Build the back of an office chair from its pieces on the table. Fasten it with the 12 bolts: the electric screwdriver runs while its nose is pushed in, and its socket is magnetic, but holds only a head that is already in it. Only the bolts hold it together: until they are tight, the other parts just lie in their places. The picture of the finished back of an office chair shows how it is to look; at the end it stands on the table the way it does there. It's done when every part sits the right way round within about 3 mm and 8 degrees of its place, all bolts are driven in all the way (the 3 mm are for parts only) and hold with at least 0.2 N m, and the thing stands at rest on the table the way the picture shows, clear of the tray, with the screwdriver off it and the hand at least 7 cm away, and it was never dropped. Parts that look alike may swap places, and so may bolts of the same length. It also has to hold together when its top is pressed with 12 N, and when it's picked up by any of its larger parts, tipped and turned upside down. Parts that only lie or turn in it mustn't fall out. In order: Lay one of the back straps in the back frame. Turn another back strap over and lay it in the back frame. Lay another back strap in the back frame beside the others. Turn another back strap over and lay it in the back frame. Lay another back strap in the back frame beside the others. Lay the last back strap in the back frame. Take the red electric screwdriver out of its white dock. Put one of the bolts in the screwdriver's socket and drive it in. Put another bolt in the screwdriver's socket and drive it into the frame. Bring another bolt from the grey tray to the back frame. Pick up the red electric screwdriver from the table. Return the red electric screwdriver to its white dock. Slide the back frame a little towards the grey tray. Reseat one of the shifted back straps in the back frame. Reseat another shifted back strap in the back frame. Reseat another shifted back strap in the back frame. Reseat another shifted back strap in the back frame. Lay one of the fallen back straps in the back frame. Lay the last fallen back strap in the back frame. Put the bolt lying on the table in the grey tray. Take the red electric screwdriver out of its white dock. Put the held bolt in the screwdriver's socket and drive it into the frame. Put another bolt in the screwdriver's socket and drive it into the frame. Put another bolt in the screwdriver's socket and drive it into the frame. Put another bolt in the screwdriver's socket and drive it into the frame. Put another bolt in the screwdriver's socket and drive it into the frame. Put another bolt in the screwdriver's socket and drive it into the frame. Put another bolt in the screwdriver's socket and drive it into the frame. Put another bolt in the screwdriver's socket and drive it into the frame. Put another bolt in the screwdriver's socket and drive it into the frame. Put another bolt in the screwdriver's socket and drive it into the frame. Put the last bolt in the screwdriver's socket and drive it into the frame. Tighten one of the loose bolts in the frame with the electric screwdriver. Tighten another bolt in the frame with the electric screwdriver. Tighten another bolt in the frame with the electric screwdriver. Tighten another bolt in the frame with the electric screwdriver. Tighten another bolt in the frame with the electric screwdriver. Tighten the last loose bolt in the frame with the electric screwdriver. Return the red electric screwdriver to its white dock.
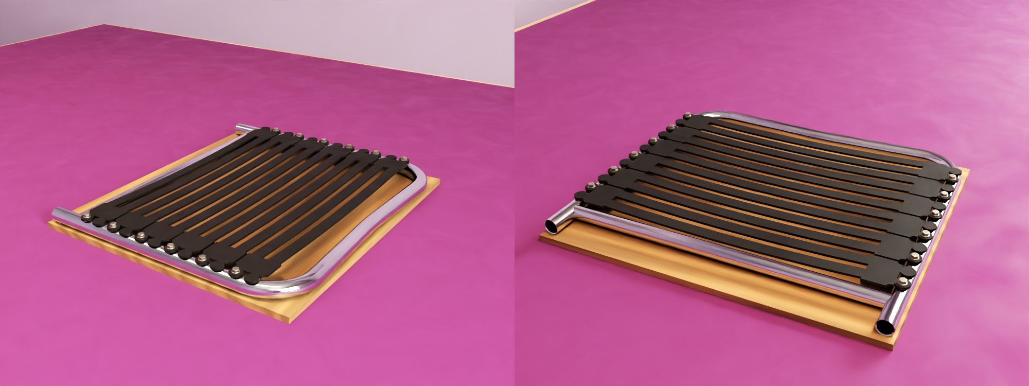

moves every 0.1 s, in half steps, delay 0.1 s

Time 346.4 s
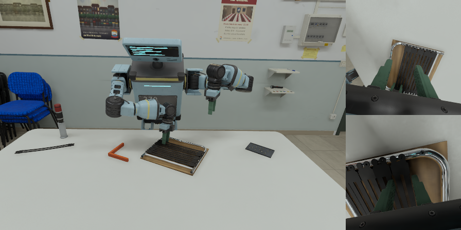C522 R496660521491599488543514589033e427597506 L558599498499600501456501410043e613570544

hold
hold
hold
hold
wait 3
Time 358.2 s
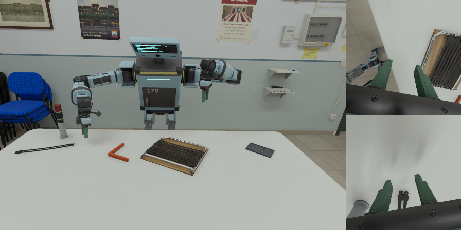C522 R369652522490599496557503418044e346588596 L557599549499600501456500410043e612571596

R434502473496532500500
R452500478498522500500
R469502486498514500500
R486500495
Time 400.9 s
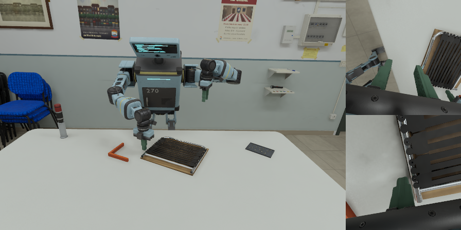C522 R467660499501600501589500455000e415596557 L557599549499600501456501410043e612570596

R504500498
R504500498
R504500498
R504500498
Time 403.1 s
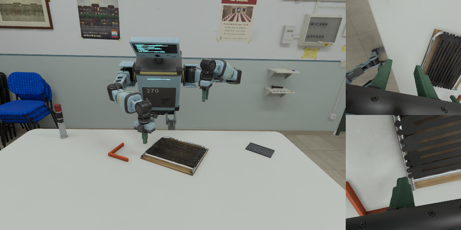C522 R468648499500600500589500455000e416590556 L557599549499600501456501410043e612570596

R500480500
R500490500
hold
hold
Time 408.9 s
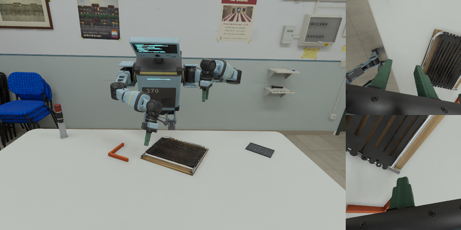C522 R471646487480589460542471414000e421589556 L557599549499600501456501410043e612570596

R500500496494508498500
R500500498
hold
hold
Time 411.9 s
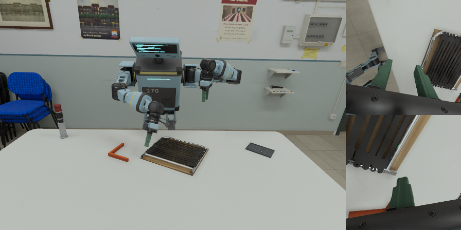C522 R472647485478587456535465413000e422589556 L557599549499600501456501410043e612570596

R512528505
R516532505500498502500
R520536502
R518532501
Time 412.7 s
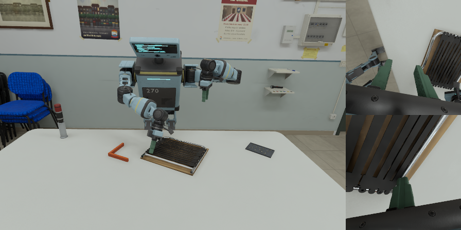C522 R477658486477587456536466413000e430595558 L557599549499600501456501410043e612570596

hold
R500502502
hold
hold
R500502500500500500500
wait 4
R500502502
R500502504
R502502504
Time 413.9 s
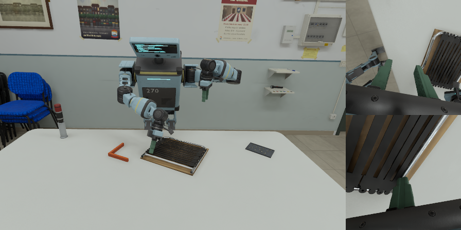C522 R477658487477587456536465414000e430595558 L557599549499600501456501410043e612571596

R502502504
R502502506
R502502506
hold
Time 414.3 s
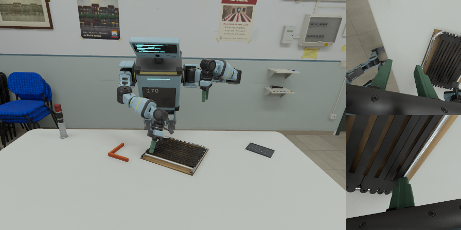C522 R477658487477587456536465414000e429595558 L557599549499600501456501410043e612570596

hold
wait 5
R500498500
R500494500
R500486500
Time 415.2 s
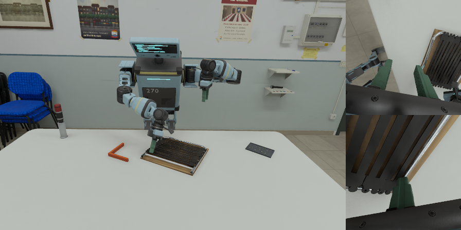C522 R478658488477587456536466413000e429595558 L557599549499600501456501410043e612571596

R500474498
R500462498
R502452500
R502450502
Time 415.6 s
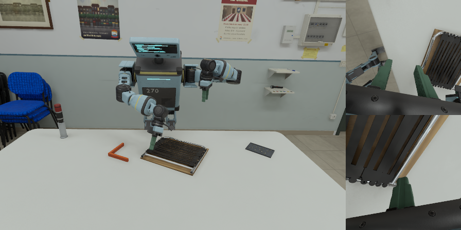C522 R478651488477587456536466413000e428593557 L557599549499600501456501410043e612570596

R500454500
R500462500
R500474500
R500486502
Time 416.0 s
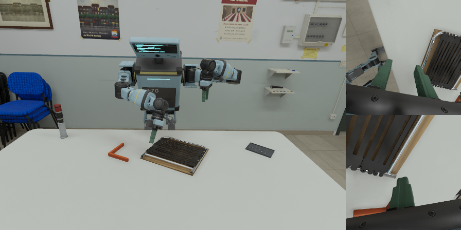C522 R478642488477587456536465414000e427587556 L557599549499600501456500410043e612570596

hold
hold
hold
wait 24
B500496500
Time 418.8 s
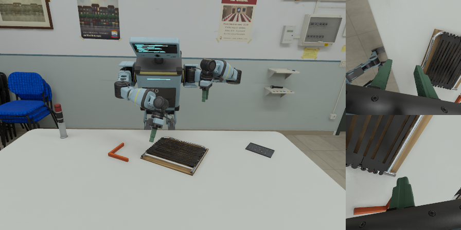C522 R478641488477587456536466413000e427586556 L557599549499600501456501410043e612570596

B500488500
B501480500
B501474500
B501471500
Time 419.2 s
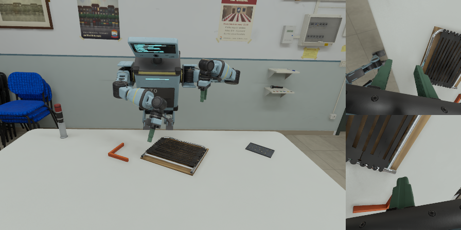C522 R474641488477587456536466413000e422586556 L553599549499600501456500410043e608571596

B501472500
B500475500
B500481500
B500489500
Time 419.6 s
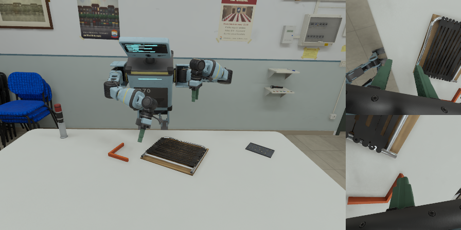C522 R461641487477587456536466413000e410586555 L540599548499600501456501410043e596570595

hold
hold
hold
hold
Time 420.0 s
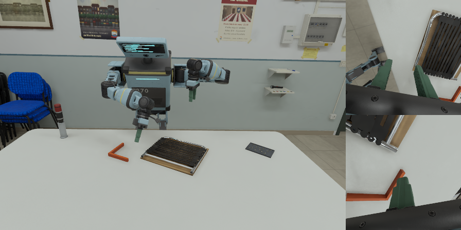C522 R458641487477587456536466413000e407586555 L537599548499600501456501410043e593570595

hold
hold
hold
hold
hold
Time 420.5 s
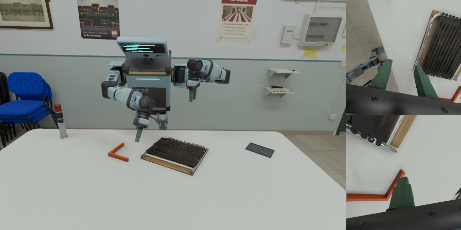C522 R458641487477587456536466413000e407586555 L537599548499600501456501410043e593570595

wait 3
R496498502500500500540
R486496505502502498540
R471492510502504496540
R449486520504508494540
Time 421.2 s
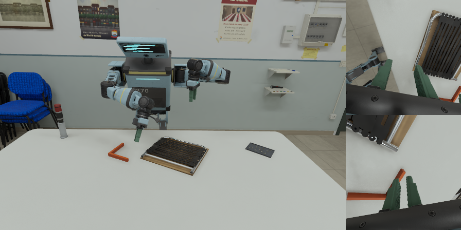C522 R457640488477587456536466413021e405586555 L537599548499600501456500410043e593571595

R432480530505510492529
R421478536505512490500
R415478539505514490500
R411476537507516489500
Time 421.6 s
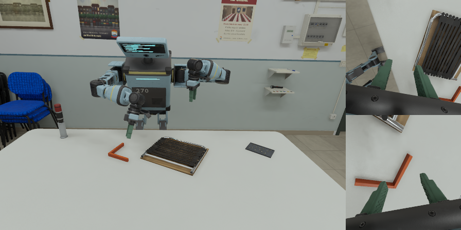C522 R443636494480590460527466410064e387584555 L537599548499600501456500410043e593571595

R409474537509516489500
R411474539507514489500
R411472541507514491500
R407470544509516491500
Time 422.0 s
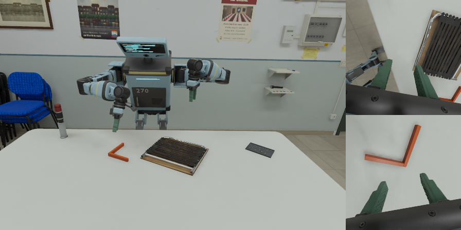C522 R424631502484593466515469406064e366583560 L537599548499600501456500410043e593571595

R405468544509516491500
R403470544507516491500
R403472544507516491500
R405472542509516491500
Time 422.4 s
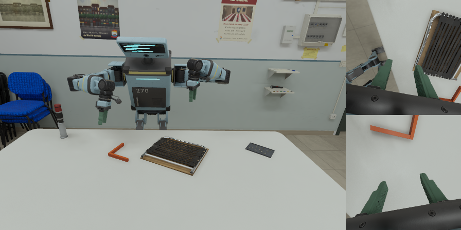C522 R403624511486595473501473404064e347581571 L537599548499600501456500410043e593571595

R407470540509514491500
R411470541509514491500
R413468541507516493500
R409466541507516493500
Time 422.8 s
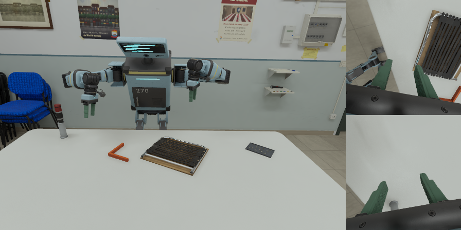C522 R382617520491598481489480403064e333579584 L537599548499600501456500410043e593571595

R409468539509516493500
R411472537509516493500
R413476537509516493500e470488557
R411476537509516493500
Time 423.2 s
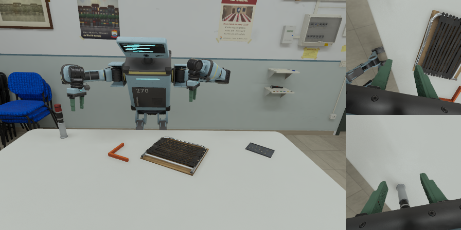C522 R362610529494599488476486404064e324577598 L537599548499600501456500410043e593571595

R411476539510516495500
R413472539510516495500
R419470537508514495500
R426474534508512495500
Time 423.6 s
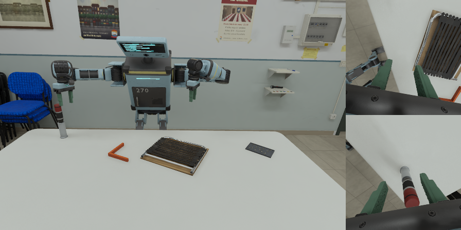C522 R342604537498600495464495407064e319576609 L537599548499600501456500410043e593570595

R440480529508510497500
R457486519504508498500
R473492510502506500500
R488496505
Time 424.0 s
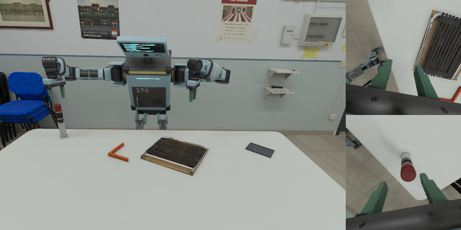C522 R329600543501600499457500410064e317575614 L537599548499600501456500410043e593570595

hold
hold
hold
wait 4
R500508496
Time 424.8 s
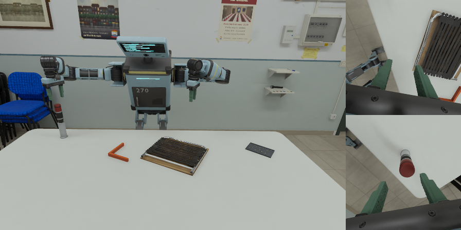C522 R327599544500600500456500410064e317575615 L537599548499600501456501410043e593570595

R501520492
R501538490
R501552488
R501564488
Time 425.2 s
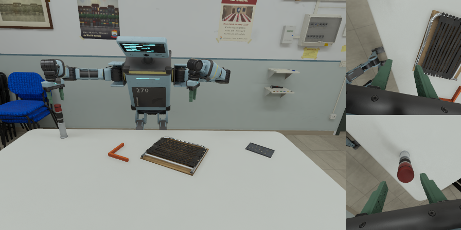C522 R328605542500600500456500410064e317576615 L537599548499600501456500410043e593570595

R503572490
R504572494
R502564500
R502554500
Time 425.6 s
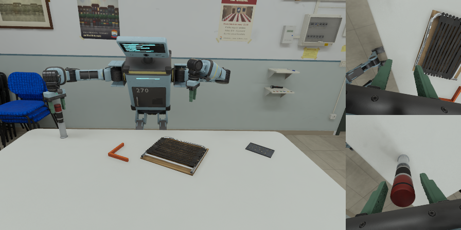C522 R328621540500600500456500410064e317579616 L537599548499600501456501410043e593570595

R500540498
R500526498
R498514500
R498506502
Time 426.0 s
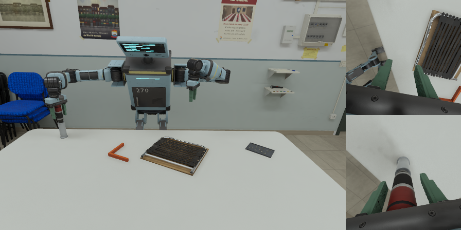C522 R328629540500600500456500410064e316580617 L537599548499600501456501410043e593570595

R500502500
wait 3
R500500500500500500460
R500500500500500500460
R500500500500500500460
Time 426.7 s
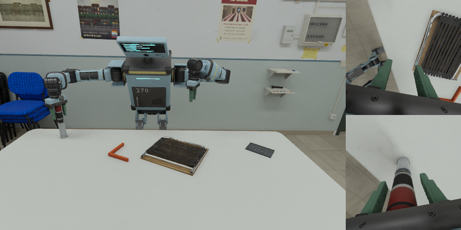C522 R328629540500600500456500410063e316580617 L537599548499600501456500410043e593570595

R500500500500500500460
R500502498500500500463
hold
hold
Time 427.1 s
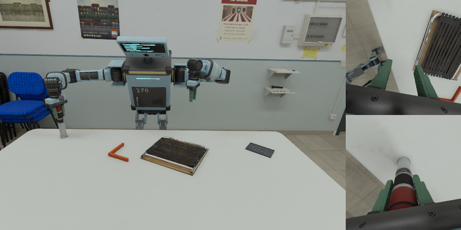C522 R328629540501600500456501410037e316580617 L537599549499600501456500410043e593570595

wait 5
R498500498
R498496498
R498488498
R496472500
R496456504
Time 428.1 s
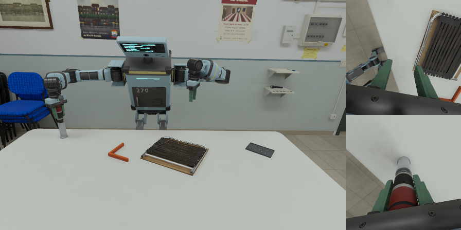C522 R328628540501600501456501410037e316580616 L537599548499600501456501410043e593570595

R498440506
R498426504
R502416500
R504416500e505480482
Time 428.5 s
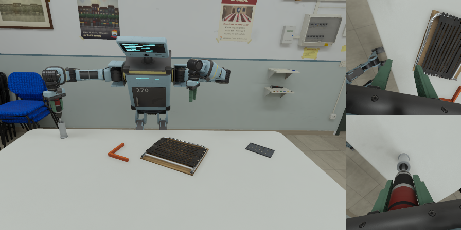C522 R327616541501600500456500410037e316578616 L537599548499600501456501410043e593570595

R502424500
R498438500
R498456498
R500468498
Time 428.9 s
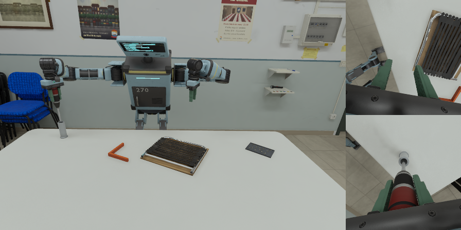C522 R328600541501600500456501410037e318575612 L537599548499600501456501410043e593570595

R502484500
hold
hold
hold
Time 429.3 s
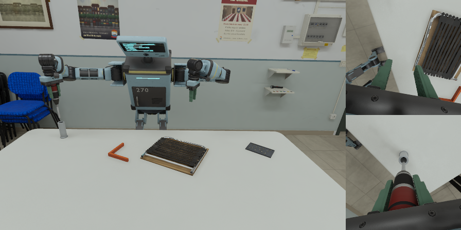C522 R328596541501600500456501410037e318574611 L537599548499600501456501410043e593570595

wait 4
B501502500
B502506500
B503510500
B504513500
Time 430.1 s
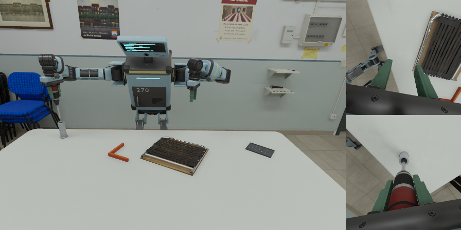C522 R329596540501600500456501410037e319574610 L538599548499600501456501410043e594570595

R502496500 B504515500
B505518500
B507521500
B508524500
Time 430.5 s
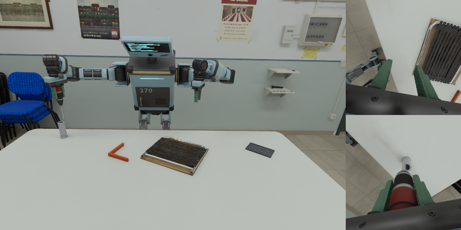C522 R336596539501600500456501410037e326574608 L546599546499600501456501410043e601570593

B508526501
B509529501
B509531500
B510533500
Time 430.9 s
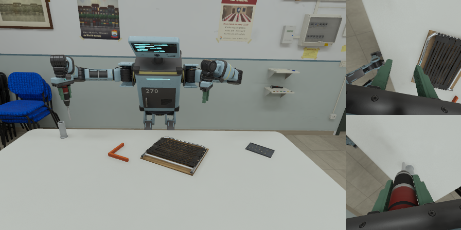C522 R349596535501600500456501410037e338574605 L558599543499600501457501410043e612570590

B511534500
B511535500
B511537500
B512537500
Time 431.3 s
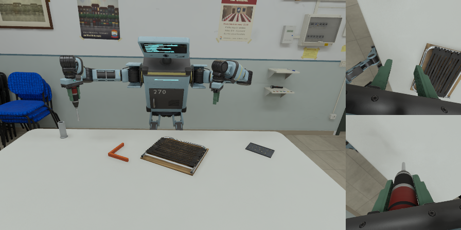C522 R364596530501600500456501410037e353574600 L574599538499600501457501410043e628570585

B512538500
B512538501
B512538501
B512539500
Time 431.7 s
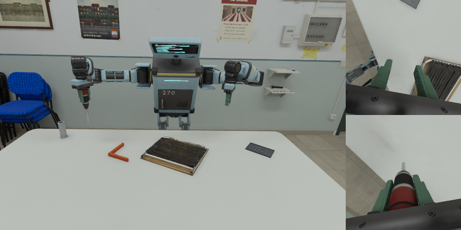C522 R381596525501600500456501410037e370574595 L591599533499600501457501410043e644570581

B511538500
B511537500
B511536500
B511534500
